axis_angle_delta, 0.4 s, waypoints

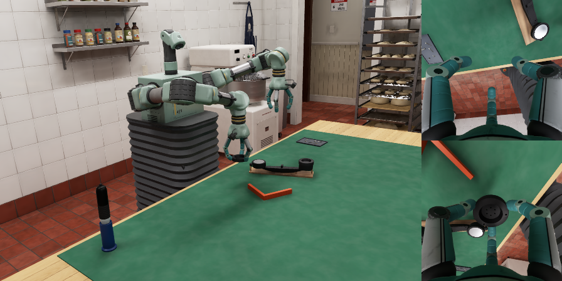R 446 -38 121, 0 -1 -100, -99 17 0, 59, tips 0 -40 146, 32 19 146, -32 19 146. L 439 302 268, 0 0 -100, 33 -94 1, 80, tips 0 48 147, 42 -24 147, -42 -24 147. Base. Camera 1341 -1257 671, -62 72 -30, 77 64 -5

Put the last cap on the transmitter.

right position: 0.4 3.8 -0.2; rotation: 0.05 -0.02 1.00 6.4; gripper: 4.5; thumb: 0.0 1.6 -0.4; index: -2.1 -1.1 -0.7; middle: 2.1 -1.1 -0.7
left position: 0.0 0.0 0.0; gripper: 8.0; thumb: 0.0 0.0 0.0; index: 0.0 0.0 0.0; middle: 0.0 0.0 0.0
